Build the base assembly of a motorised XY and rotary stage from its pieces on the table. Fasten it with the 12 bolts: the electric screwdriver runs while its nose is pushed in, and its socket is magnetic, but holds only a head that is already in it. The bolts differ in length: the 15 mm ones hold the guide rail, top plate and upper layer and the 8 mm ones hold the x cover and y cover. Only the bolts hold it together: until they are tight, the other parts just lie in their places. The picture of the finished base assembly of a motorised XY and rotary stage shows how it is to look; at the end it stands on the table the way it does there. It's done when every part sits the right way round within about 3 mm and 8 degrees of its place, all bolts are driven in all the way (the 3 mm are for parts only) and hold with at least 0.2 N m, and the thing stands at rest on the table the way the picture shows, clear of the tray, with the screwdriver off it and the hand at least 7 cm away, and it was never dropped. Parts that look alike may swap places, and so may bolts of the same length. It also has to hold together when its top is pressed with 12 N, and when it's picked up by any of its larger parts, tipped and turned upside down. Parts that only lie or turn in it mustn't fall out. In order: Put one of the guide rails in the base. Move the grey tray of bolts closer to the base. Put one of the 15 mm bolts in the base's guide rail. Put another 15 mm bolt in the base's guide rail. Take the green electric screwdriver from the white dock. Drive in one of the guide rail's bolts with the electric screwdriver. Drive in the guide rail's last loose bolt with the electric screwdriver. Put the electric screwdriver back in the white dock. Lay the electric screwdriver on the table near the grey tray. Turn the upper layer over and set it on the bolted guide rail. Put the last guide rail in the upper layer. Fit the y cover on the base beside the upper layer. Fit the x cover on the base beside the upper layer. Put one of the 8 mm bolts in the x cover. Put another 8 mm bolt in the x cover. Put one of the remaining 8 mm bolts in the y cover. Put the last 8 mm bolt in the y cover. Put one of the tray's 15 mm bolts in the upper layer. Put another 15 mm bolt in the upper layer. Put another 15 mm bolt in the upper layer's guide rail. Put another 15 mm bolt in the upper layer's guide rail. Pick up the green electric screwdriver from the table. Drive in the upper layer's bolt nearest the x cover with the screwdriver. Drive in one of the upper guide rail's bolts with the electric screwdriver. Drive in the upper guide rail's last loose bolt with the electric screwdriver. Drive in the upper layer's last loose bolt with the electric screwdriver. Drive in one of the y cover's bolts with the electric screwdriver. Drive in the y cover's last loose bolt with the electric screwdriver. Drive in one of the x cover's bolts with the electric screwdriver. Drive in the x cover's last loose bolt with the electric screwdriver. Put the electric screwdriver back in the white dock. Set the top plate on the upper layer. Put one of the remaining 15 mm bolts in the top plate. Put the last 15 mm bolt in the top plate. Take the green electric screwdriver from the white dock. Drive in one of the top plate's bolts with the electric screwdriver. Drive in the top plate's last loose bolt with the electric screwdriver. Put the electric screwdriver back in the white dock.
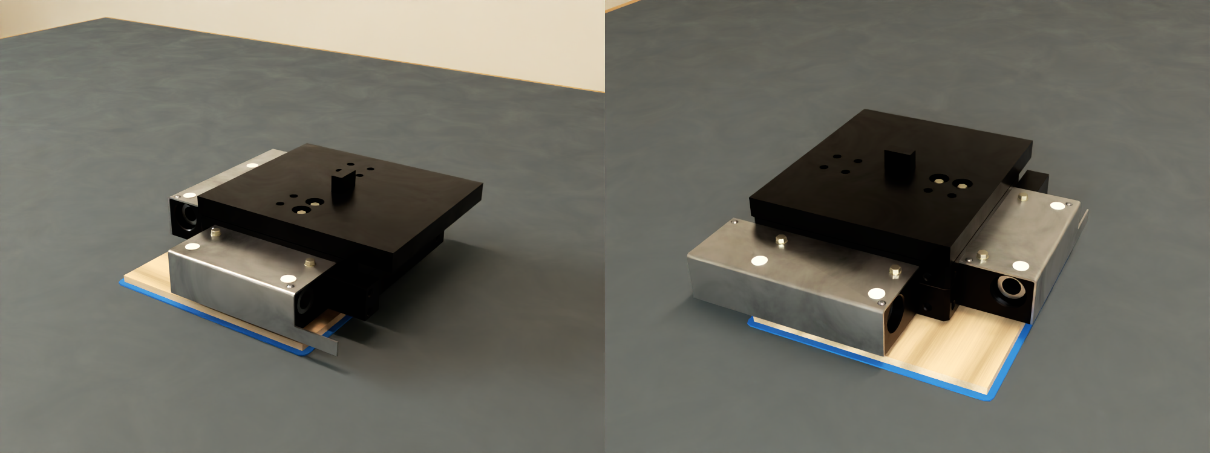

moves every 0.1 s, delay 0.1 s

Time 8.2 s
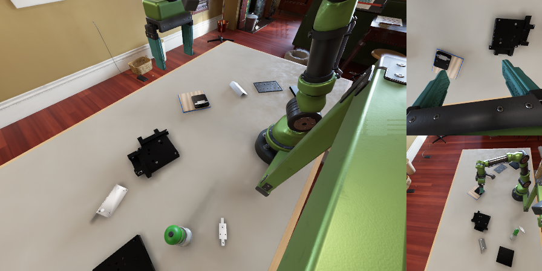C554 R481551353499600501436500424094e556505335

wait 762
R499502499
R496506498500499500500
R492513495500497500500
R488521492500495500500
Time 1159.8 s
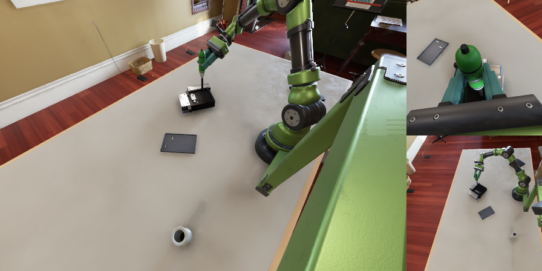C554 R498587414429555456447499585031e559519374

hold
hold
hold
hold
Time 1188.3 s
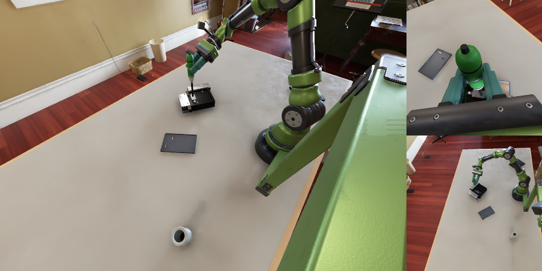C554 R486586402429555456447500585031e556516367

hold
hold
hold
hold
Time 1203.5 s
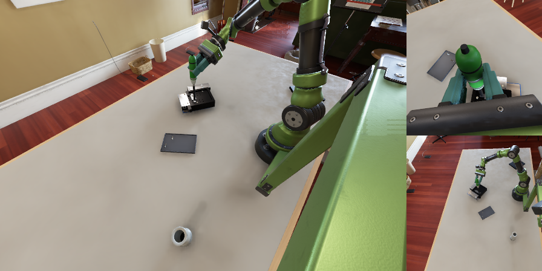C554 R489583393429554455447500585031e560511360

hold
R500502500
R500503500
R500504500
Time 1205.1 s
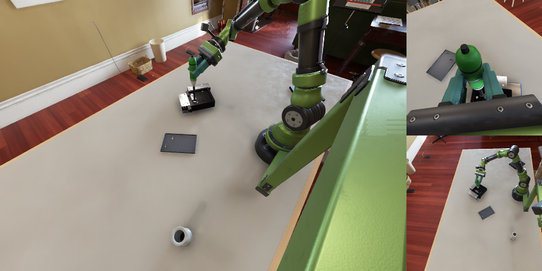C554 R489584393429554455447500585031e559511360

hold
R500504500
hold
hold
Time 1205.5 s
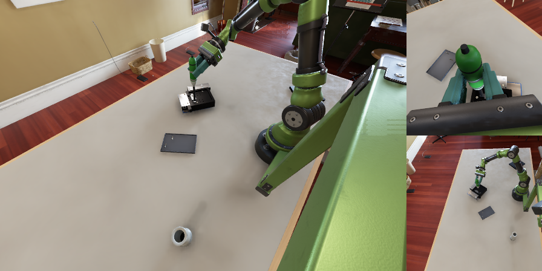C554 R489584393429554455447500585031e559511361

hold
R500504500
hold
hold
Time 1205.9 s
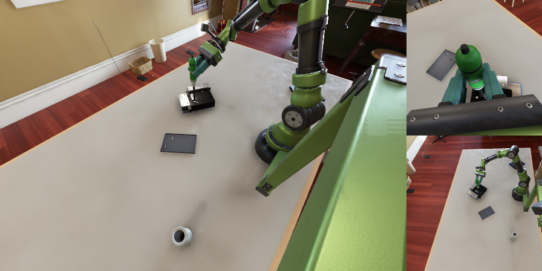C554 R489585393429554455447500585031e559511361

R499504500
hold
R500504499
hold
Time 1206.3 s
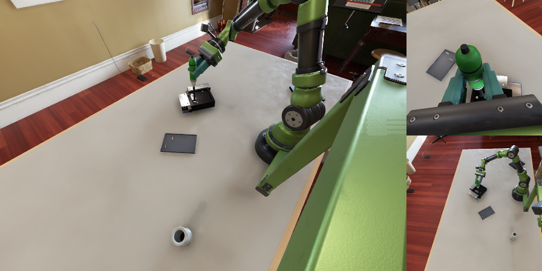C554 R489585393429554455447500585031e559511361

hold
hold
hold
hold
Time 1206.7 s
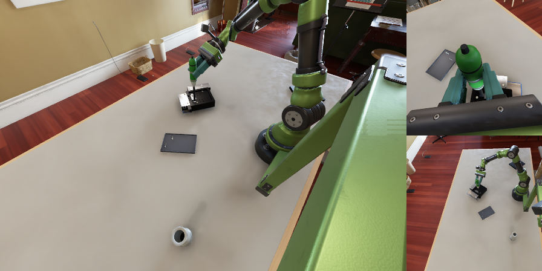C554 R489585393429554455447500585031e559511361

R499504500
hold
hold
hold
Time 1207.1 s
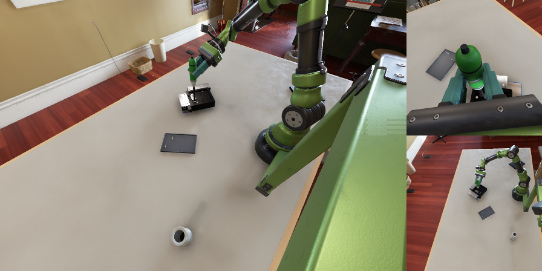C554 R489585393429554455447500585031e559511361

hold
R500504500
hold
hold
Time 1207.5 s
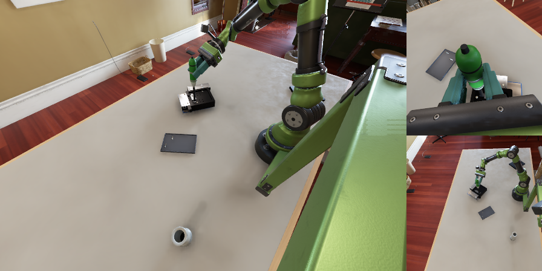C554 R489585393429554455447500585031e559511361

hold
hold
hold
hold
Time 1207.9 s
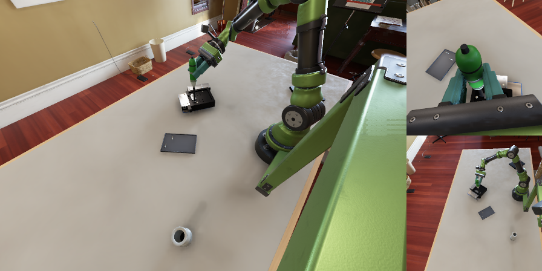C554 R489585393429554455447500585031e559511361

hold
hold
R500504500
hold
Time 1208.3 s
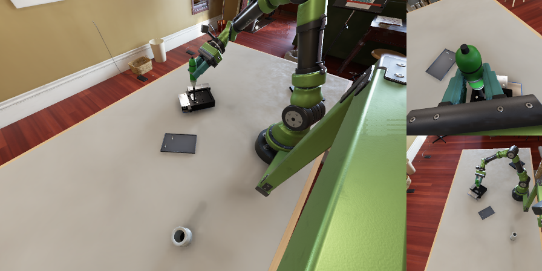C554 R489585393429554455446500584031e559512361

R500503500501501500500
hold
R500504500
hold
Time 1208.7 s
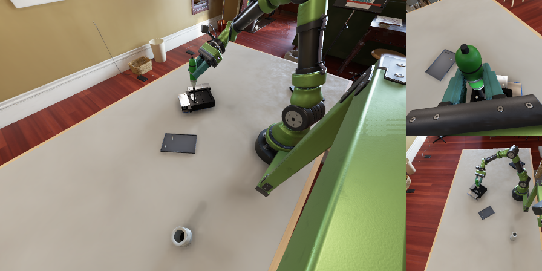C554 R489586393429554455447500585031e559511361

hold
hold
hold
hold
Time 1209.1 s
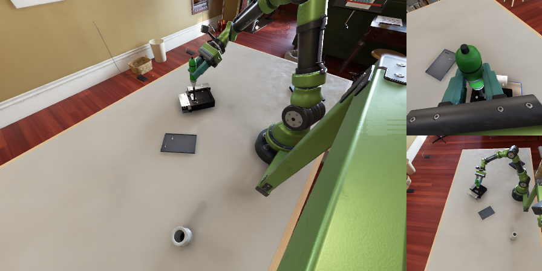C554 R489586393429554455447500585031e559511361

hold
hold
hold
hold
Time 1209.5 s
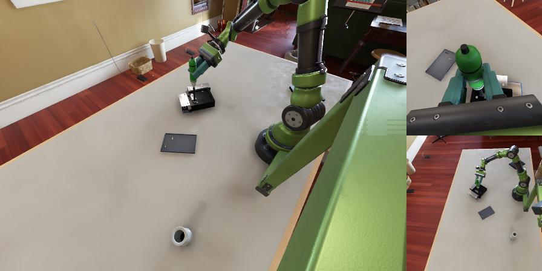C554 R489586393429554455447500585031e559511361

R500504500
hold
hold
hold
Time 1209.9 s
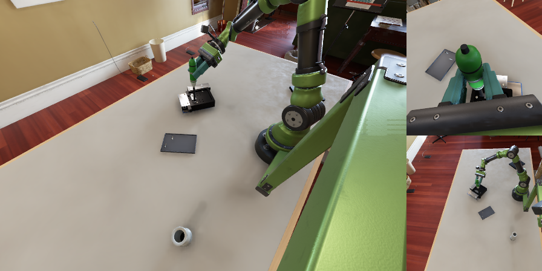C554 R489586393429554455447500585031e559511361

hold
hold
hold
hold
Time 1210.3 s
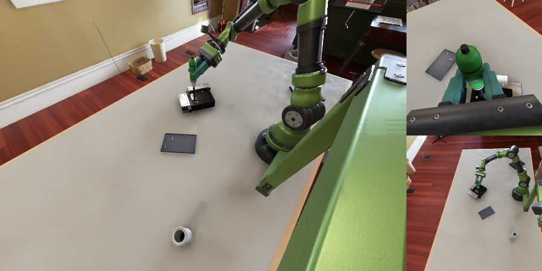C554 R489586393429554455447500585031e559511361

hold
hold
hold
hold
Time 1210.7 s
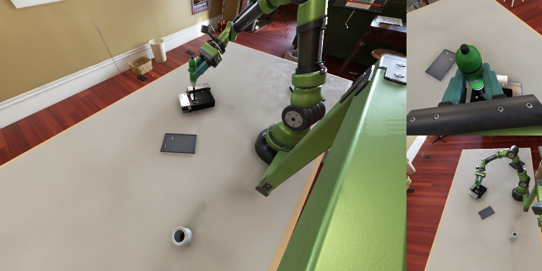C554 R489586393429554455447500585031e559511361

hold
hold
hold
hold
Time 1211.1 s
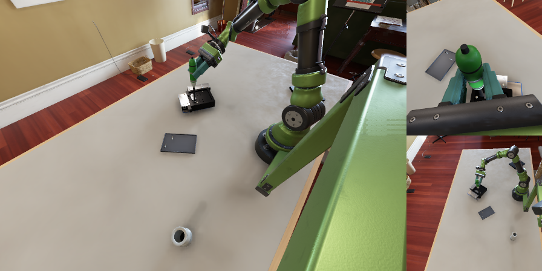C554 R489586393429554455447500585031e559511361

hold
hold
hold
hold
hold
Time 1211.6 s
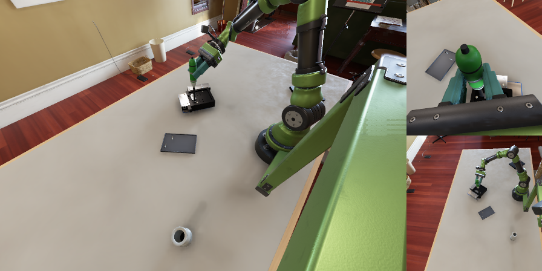C554 R489586393429554455447500585031e559511361

hold
hold
hold
hold
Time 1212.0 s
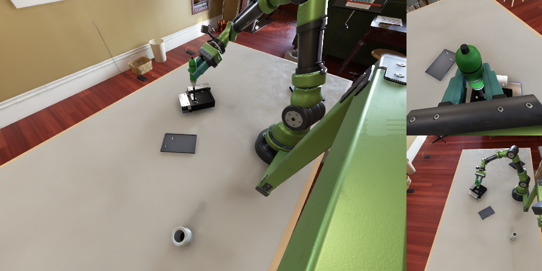C554 R489586393429554455447500585031e559511361

hold
hold
hold
hold
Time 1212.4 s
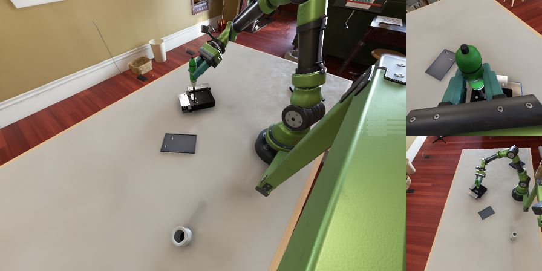C554 R489586393429554455447500585031e559511361

hold
hold
hold
hold
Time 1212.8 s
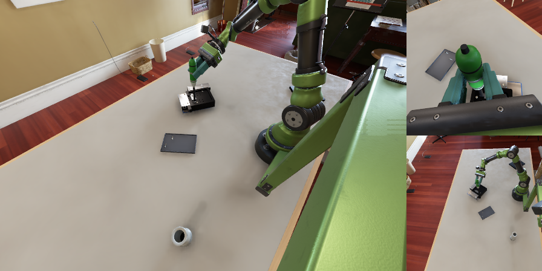C554 R489586393429554455447500585031e559511361

hold
hold
hold
hold
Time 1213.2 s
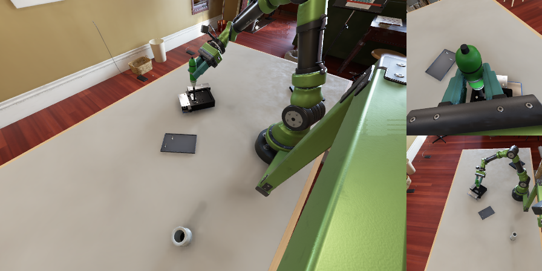C554 R489586393429554455447500585031e559511361

hold
hold
hold
hold
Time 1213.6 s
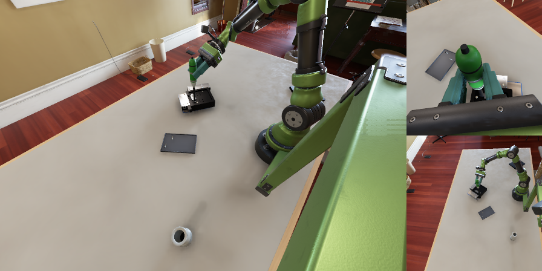C554 R489586393429554455447500585031e559511361

hold
hold
hold
hold
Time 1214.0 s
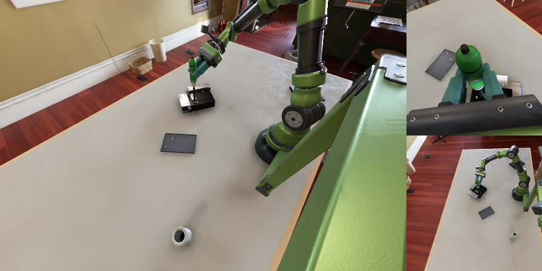C554 R489586393429554455447500585031e559511361

hold
hold
hold
hold
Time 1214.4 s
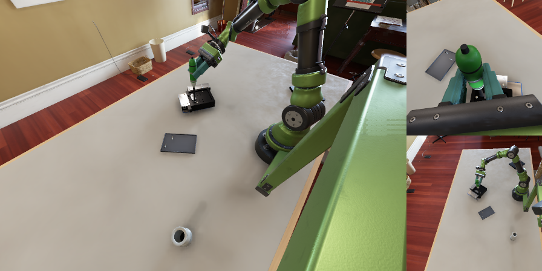C554 R489586393429554455447500585031e559511361

hold
hold
hold
hold
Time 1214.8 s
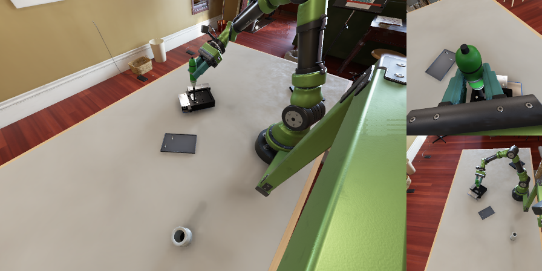C554 R489586393429554455447500585031e559511361

R500503500
R500502500
R500499500
R500496500
